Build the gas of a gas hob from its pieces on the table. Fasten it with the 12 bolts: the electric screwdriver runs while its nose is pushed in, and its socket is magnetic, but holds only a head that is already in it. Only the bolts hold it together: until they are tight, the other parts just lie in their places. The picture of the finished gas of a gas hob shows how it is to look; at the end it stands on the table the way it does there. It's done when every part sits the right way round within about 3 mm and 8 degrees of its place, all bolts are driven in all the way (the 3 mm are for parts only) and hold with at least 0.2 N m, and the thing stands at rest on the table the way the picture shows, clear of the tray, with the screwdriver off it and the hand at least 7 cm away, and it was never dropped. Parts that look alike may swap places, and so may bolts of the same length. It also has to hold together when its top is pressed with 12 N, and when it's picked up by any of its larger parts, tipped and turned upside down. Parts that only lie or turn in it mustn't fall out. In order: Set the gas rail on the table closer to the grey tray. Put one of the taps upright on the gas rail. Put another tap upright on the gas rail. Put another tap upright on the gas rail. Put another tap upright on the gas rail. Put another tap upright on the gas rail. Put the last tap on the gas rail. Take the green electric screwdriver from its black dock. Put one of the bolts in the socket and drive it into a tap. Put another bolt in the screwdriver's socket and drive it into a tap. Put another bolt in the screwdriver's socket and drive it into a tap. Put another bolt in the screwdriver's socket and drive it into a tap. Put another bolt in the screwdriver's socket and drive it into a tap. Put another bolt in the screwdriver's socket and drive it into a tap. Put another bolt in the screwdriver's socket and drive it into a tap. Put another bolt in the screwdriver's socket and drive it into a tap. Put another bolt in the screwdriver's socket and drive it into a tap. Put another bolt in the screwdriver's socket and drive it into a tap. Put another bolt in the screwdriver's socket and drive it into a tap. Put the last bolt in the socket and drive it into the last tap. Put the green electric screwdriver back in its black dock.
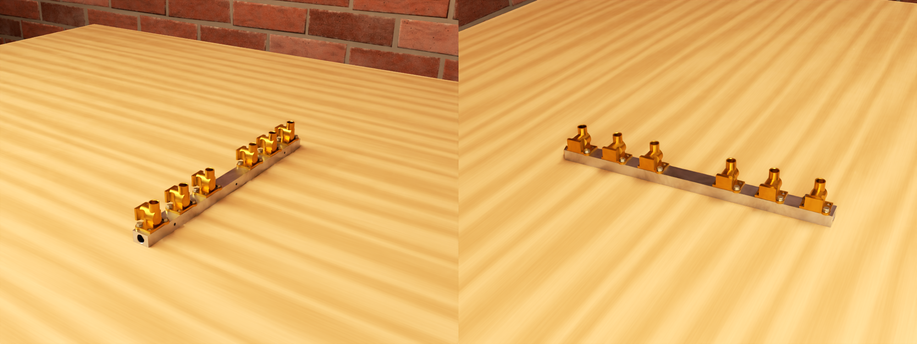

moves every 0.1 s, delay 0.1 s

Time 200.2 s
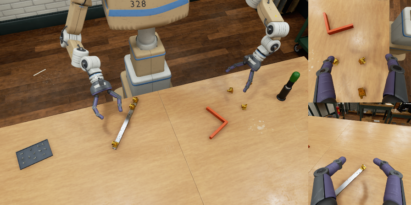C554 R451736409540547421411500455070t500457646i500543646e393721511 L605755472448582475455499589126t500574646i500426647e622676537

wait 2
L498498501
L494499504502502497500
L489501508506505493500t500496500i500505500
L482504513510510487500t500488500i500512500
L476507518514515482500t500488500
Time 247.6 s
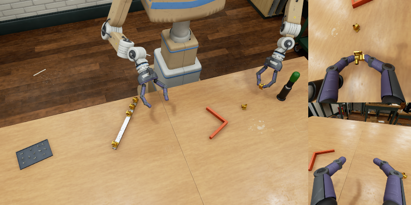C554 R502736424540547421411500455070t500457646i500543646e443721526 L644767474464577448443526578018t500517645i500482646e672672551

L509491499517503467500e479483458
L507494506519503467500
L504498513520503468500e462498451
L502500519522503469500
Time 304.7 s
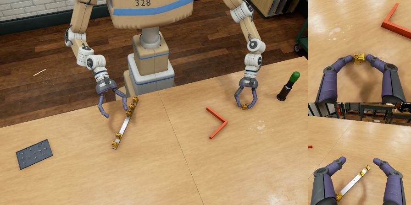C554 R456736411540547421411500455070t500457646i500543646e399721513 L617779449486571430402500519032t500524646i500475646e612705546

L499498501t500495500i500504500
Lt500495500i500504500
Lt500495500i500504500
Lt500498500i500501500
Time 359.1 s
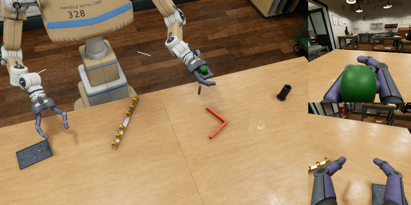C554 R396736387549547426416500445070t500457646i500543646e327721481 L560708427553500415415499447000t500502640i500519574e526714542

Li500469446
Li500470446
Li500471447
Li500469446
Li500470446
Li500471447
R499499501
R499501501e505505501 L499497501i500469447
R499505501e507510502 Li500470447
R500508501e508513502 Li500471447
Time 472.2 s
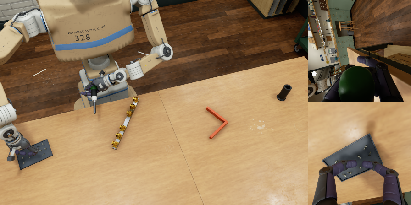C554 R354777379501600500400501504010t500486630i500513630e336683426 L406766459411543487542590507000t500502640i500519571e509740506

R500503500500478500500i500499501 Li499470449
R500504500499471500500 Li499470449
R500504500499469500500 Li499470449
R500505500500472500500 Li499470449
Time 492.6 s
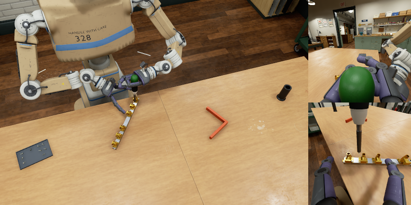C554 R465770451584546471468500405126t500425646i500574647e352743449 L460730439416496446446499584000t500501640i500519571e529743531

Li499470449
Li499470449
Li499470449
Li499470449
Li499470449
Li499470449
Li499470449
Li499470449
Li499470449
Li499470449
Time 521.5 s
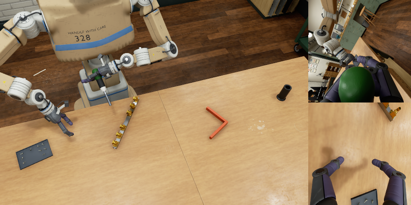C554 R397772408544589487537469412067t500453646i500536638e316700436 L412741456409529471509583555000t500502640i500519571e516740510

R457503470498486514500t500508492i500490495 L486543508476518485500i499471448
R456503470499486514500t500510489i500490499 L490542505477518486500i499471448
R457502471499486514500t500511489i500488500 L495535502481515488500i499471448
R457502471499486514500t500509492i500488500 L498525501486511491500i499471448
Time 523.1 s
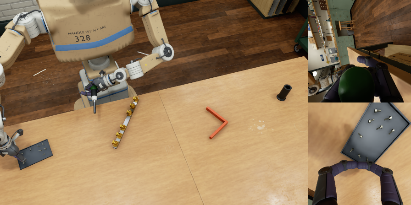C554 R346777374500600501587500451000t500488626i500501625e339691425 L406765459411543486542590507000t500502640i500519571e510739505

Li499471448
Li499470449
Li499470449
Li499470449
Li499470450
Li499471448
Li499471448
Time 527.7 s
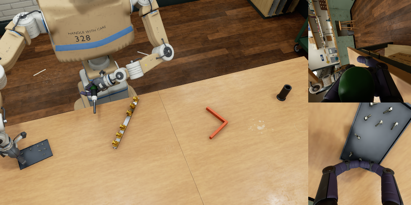C554 R346782375500600501578500437000t500493629i500505630e339694425 L406765459411543486542590507000t500502640i500519571e510739505

R508498506 Li499471448
R509497505 Li499470449
R507493504t500503499i500496498 Li499470449
R503489502t500498500i500502500 Li499470450
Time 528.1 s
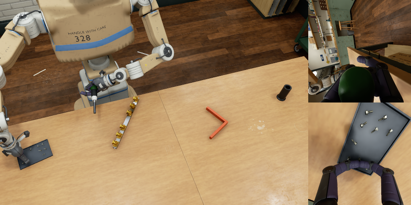C554 R349781376500600501578500438000t500493629i500505629e338694425 L406765459411543486542590507000t500502640i500519571e510739505

R501487502t500495501i500506501e503491499 Li499471448
R500488502t500495501i500506501 Li499470449
R500491502 Li499471448
Rt500498500 Li499471448
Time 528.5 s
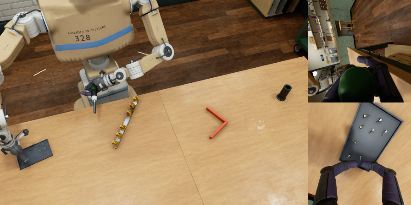C554 R349777376500600501578500438005t500489630i500510631e337690425 L406765459411543486542591507000t500502640i500519571e510739505

Li499470449
R500498502 Li499470449
Li499470450
Li499471448
Li499470449
Li499471448
Li499471448
Li499470449
Li499470449
Li499470450
Li499471448
Li499470449
Li499471448
Li499471448
Li499470449
Li499470450
Li499470450
Li499471448
Li499470450
Li499471448
Li499471448
Li499470449
Li499470450
Li499470450
Li499471448
Li499470450
Li499471448
Li499471448
Li499470449
Li499470450
Li499470450
Li499471448
Li499470450
Li499471448
Li499471448
Li499470450
Li499470450
Li499471448
R501500503500498500500 Li499470450
R502502503500496500500 Li499471448
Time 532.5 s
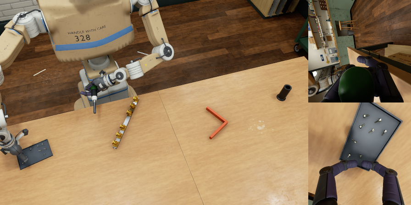C554 R349777376500600501578500438008t500487630i500511631e338690425 L406765459411543486542590507000t500502640i500519571e510739505

R503505503500494500500 Li499471448
R503508503500493500500 Li499470450
R502508503499494500500 Li499470450
R501506502 Li499471448
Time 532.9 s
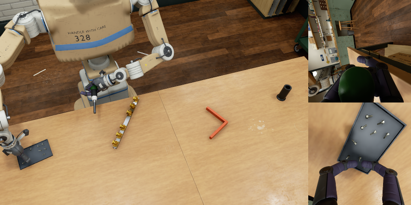C554 R350780376500600501583501444008t500487630i500511631e339691425 L406765459411543486542590507000t500502640i500519571e510739505

R500504503 Li499470450
R500503502 Li499471448
Li499471448
Ri500501500 Li499470450
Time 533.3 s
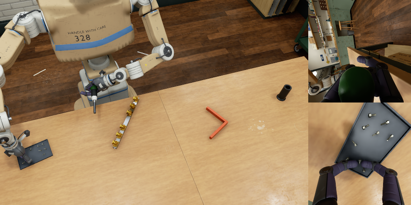C554 R350782376500600501584500446007t500487630i500511630e338693425 L406765459411543486542590507000t500502640i500519571e510739505

Li499470450
Li499471448
Rt500500501 Li499470450
Ri500502501 Li499471448
Li499471448
Rt500501501i500499501 Li499470450
R501500502t500501500i500498500 Li499470450
Rt500503499i500495498 Li499471448
Rt500504498i500493496 Li499470450
Rt500504498i500493497 Li499471448
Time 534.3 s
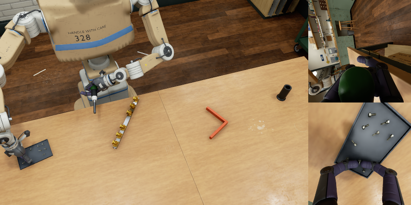C554 R350783376500600501584500446002t500490628i500509629e339693425 L406765459411543486542590507000t500502640i500519571e510739505

Rt500503499 Li499471448
Li499470450
Rt500503500i500496499 Li499470450
Rt500503499 Li499471448
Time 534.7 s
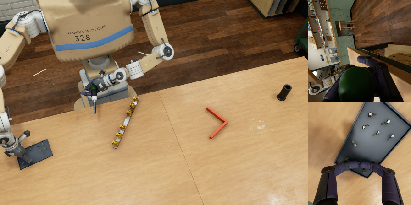C554 R350783376500600501584500446000t500492628i500506628e339693425 L406765459411543486542590507000t500502640i500519571e510739505

R500500502i500495498 Li499470450
Rt500504499 Li499471448
Li499470450
Li499471448
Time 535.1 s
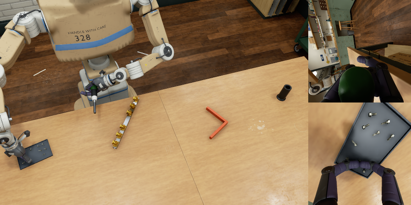C554 R350783376500600500584500446000t500492628i500507629e339693425 L406765459411543486542591507000t500502640i500519571e510739505

R501500502 Li499470450
Ri500494497 Li499471448
Li499470450
Li499471448
Rt500503499 Li499470450
Li499471448
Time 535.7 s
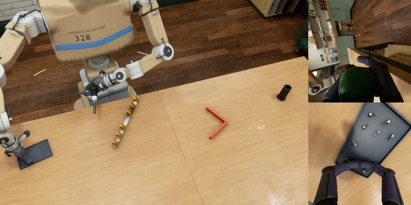C554 R350783376500600501584500446000t500492628i500506629e339693425 L406765459411543486542590507000t500502640i500519571e510739505

Li499470450
Re508513499 Li499471448
Li499470450
R499500505 Li499471448
Li499470450
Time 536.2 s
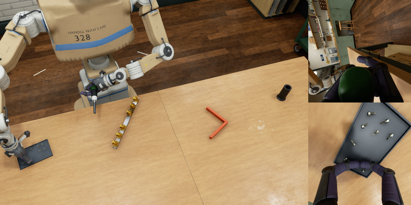C554 R350783376501600500584500446000t500493628i500506629e340696425 L406765459411543486542590507000t500502640i500519571e510738505

Li499471448
Li499470450
R500498503t500504499i500493496 Li499471448
R500494503t500504498i500492495 Li499470450
R501490503t500505498i500491495 Li499471448
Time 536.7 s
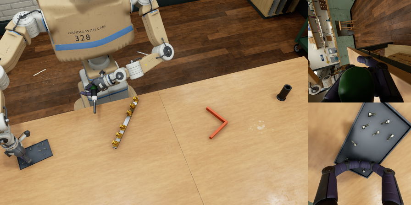C554 R350782376501600501584500446000t500493628i500506629e339696425 L406765459411543486542590507000t500502640i500519571e510739506

R501489503t500505497i500490493 Li499470450
R506487505500498500500t500506497i500489493e502490498 Li499471448
R515484508500496500500i500488492 Li499470450e501499497
R527483512500493501500t500507496e502485498 Li499471448
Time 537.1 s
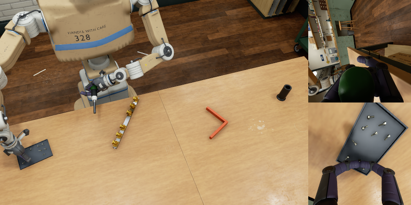C554 R351779377500600501585500447000t500493629i500506629e338693426 L406765459411543486542590507000t500502640i500519571e510738506

R538486517501491501500i500487491e507483497 Li499470450
R545485520501489500500e515479497 Li499471448e500497498
R546487521501488500500e520481497 Li499470450
R549486520500488499500t500505498i500490494 Li499471448e498491501
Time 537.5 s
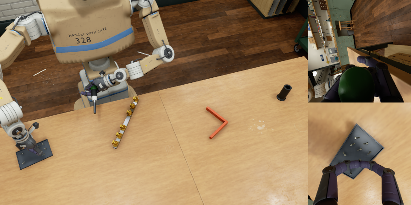C554 R365774382499600501590501457000t500493629i500506629e339686425 L406766459411543486542590507000t500502640i500519571e511741504

R548491522501488500500t500502499i500494496 Li499470450
R551486520500488499500t500501500i500496497 Li499471448
R549490521500487500500i500495497e533493499 Li499470450
R549486520500487500500 Li499471448
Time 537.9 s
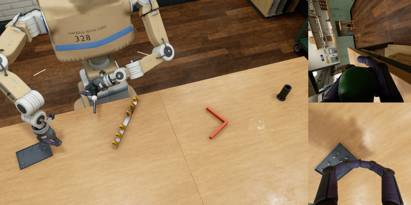C554 R385769389499600501596501473000t500493629i500506630e349680424 L406765459411543487542590507000t500502640i500519571e510739505

R549486521500488500500e538489502 Li499470450
R548487521500488499500 Li499471448
R549488521500487499500 Li499470450
R548489520501488500500 Li499471448
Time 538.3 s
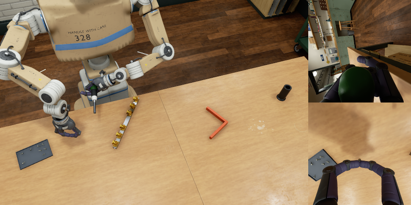C554 R405764397499600500600501491000t500493629i500506630e363675424 L406765459410542486542591506000t500502640i500519571e510737505

R548487519500488500500 Li499470450
R542489519500489499500e539493514 Li499471448
R533491519500491499500 Li499470450
R521492516500494500500i500495496 Li499471448
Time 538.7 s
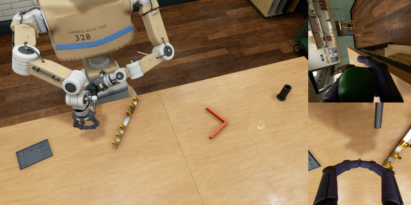C554 R425760404499600501600501508000t500493629i500506630e380673429 L406765459410542486542591507000t500502640i500519571e510738505

R511495512e511496506 Li499470450
R503498507 L500499498i499471448
R500499504500500499500 L501498494i499470450
L501498488i499471448
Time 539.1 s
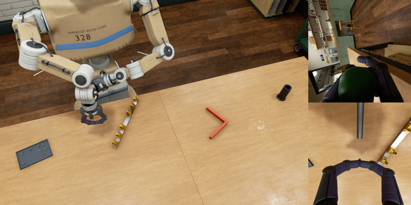C554 R431759409499600501599501514000t500493629i500506630e385671431 L406765459411542486542591507000t500502640i500519571e510738505

L502498483i499470450
L503498482i499471448
L503498486i499470450
L502499492i499471448
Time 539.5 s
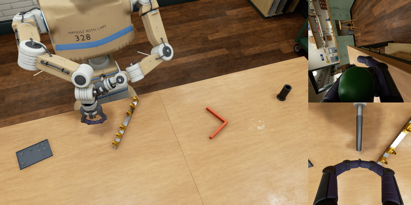C554 R431759409500600501599500514000t500493629i500506630e384671431 L407765452410542487542591507000t500502640i500519571e508735502

Rt500501500 L501499497i499470450
Li499471448
L500498501i499470450
Li499471448
Li499470450
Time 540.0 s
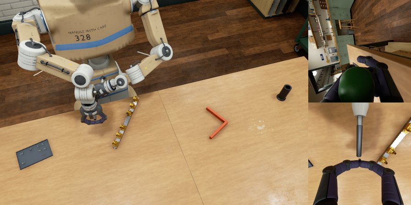C554 R431758409500600501599500514000t500493629i500506630e384671431 L407765450410542486542591507000t500502640i500519571e507734500

Li499471448
Li499470450
Li499471448
Li499470450
Li499471448
Li499470450
Li499471448
Li499470450
Li499471448
Li499470450
Li499471448
Li499470450
Li499471448
Li499470450
Li499471448
Li499470450
Li499471448
L500499500i499470450
L501499499i499471448
L501499498i499470450
L501498497i499471448
L500498496i499470450
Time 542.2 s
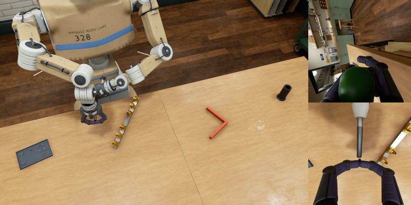C554 R431758409500600501599500514000t500493629i500506630e384671431 L408766449411542486542591507000t500502640i500519571e507734500

L500498496i499471448
L500498496i499470450
L501498495i499471448
L502498495i499470450
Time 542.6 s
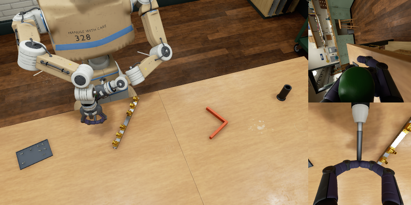C554 R431758409500600501599500514000t500493629i500506630e384671431 L408766447411542486542591507000t500502640i500519571e507733499

L502498495i499471448
L502498496i499470450
Li499471448
Rt500503499i500496498 L501498498i499470450
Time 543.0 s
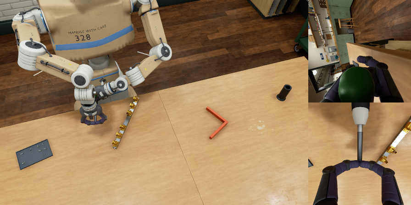C554 R431758408500600501599500514000t500493629i500506630e384671431 L408766446411542485542591507000t500502640i500519571e506733499

Rt500503498i500495497 Li499471448
Rt500504498 L501498500i499470450
Ri500493496 L500498502i499471448
L500498503i499470450
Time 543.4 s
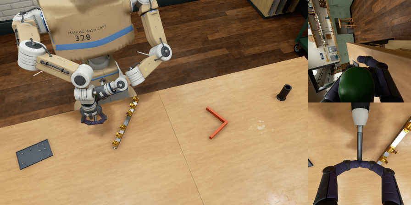C554 R431758408500600501599500514000t500493629i500506630e384671431 L408766446411542485542591506000t500502640i500519571e506733499

Rt500505497i500492495 L500498503i499471448
Ri500491495 Li499470450
Rt500506496i500490494 Li499471448
Ri500489493 Li499470450
Rt500507496i500488493 Li499471448
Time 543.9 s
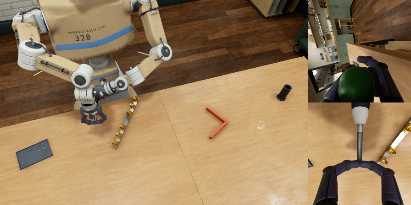C554 R431758409500600501599500514000t500493629i500506630e384671431 L408766447411542486542591507000t500502640i500519571e506733499

Rt500508495i500488492 Li499470450
Ri500487492 Li499471448
Rt500509494i500486491 Li499470450
Rt500507496i500489493 Li499471448
Rt500504497i500493495 Li499470450
Rt500502498i500496497 Li499471448
Li499470450
Li499471448
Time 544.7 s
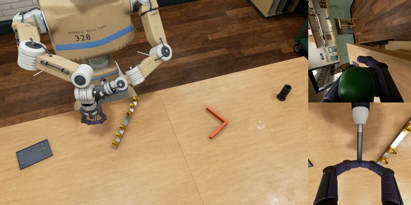C554 R431758409500600501599500514000t500493630i500506630e384671431 L408766447411542486542591507000t500502640i500519571e506733499

Rt500503498i500495497 Li499470450
Rt500504498i500494496 Li499471448
Ri500493496 Li499470450
Rt500505497 Li499471448
Ri500492495 Li499470450
Rt500506497i500491494 Li499471448
Ri500490494 Li499470450
Rt500506496i500489493 Li499471448
Rt500507496i500488492 Li499470450
Rt500507495 Li499471448
Rt500508495i500487491 Li499470450
Ri500486490 Li499471448
Rt500509494 Li499470450
Ri500485489 Li499471448
Ri500484488 Li499470450
Rt500510493i500483488 Li499471448
Li499470450
Li499471448
Li499470450
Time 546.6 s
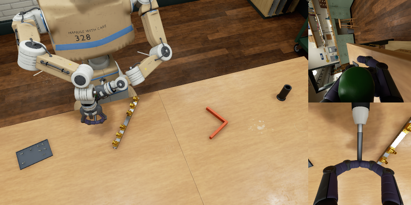C554 R431758409500600501599500514000t500494630i500506630e384671431 L408766447411542486542591507000t500502640i500519571e506733499

Li499471448
Ri500484488 Li499470450
Rt500505497i500492495 Li499471448
Rt500499500i500500501 Li499470450
Rt500497500i500502500 Li499471448
Rt500495500i500505500 Li499470450
Rt500488501i500513500 Li499471448
Rt500486500i500513500 Li499470450
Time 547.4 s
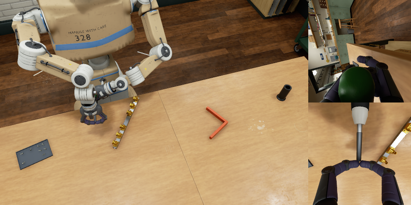C554 R431758409500600501599500514002t500490630i500508630e384671431 L408766447411542486542591507000t500502640i500519571e506733499

Rt500488500i500509500 Li499471448
Rt500497500 Li499470450
Rt500501500 Li499471448
Rt500503500 Li499470450
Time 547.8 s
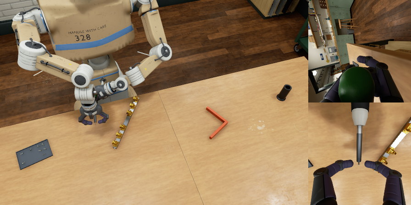C554 R431759409500600501599500514024t500478630i500519631e384671431 L408766447410542486542591507000t500502640i500519571e506733499

Li499471448
Li499470450
R499498500500501499500 L501496505500499500500i499471448
R500498497501503497500 L502492510502497501500i499470450
R500499498504508491500 L507484515508493504500i499471448
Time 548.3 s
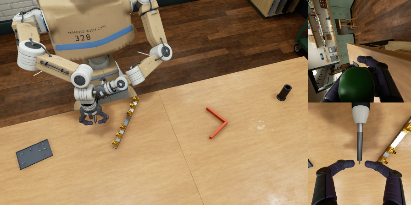C554 R431758409501600501599499513022t500481630i500519631e384671431 L408765448410542486541591508000t500502640i500519571e507733499

R499500501508513483500t500498500i500502500 L513474518514489507500i499470450
R498501506512519477500t500486502i500513501 L518464516519485511500i499471448
R498500512515524473500t500486506i500520513 L522457511523483514500i499470450
R500500518517528472500t500489501i500511501 L527455504526482516500i499471448
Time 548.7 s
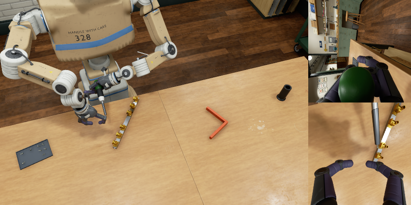C554 R432759410527596510596474490034t500474631i500525631e368676425 L414754453409535478527590534000t500502640i500519571e514738507

R501501521520529473500t500493506i500516513e432541501 L530456499527482517500i499470450
R506502524522530476500t500481511i500518507 L533459493527482519500i499471448
R511504527524531479500t500472512i500529509 L535461488527483521500i499470450
R516505531525532482500t500468509i500528504 L537466482528484523500i499471448
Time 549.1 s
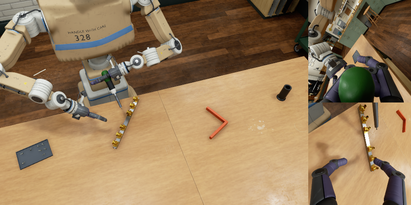C554 R434759418563576514569454444074t500457642i500547645e341691425 L427737451409524465492572569000t500502640i500519570e521739515

R521506534525532484500 L538472478528485524500i499470450
R525507537525532486500t500486500i500513499e492540512 L539480475528486526500i499471448
R529508539524533488500t500493499i500505499 L540487473527487527500i499470450
R531508538521533489500 L534497476523490523500i499471448
